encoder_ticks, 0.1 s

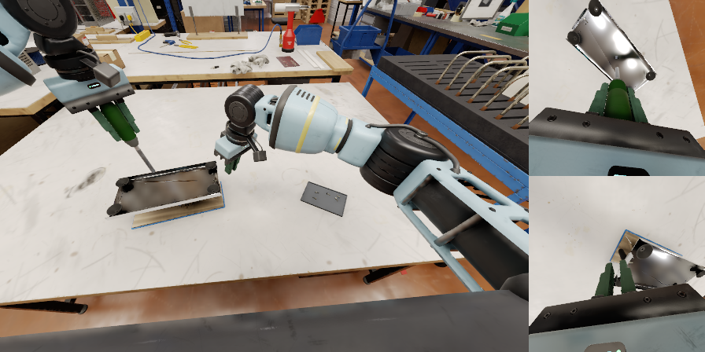R joints 108 6 -79 72 83 -80 15, 566 66 151, 5 29 -96, -76 63 15, 12. L joints 129 44 -84 84 97 -105 86, 561 288 298, 0 0 -100, -70 72 0, 31. Torso joints 396. Base. Camera 195 -6 537, 65 -5 -76, -8 -100 0
3282,2114,1150,2862,2993,1135,2215,12,3516,2548,1097,3004,3151,852,3022,31,396,0,0,2048

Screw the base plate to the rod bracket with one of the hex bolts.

3278,2069,1152,2815,2984,1161,2062,12,3517,2548,1097,3004,3152,851,3022,1,396,0,0,2048
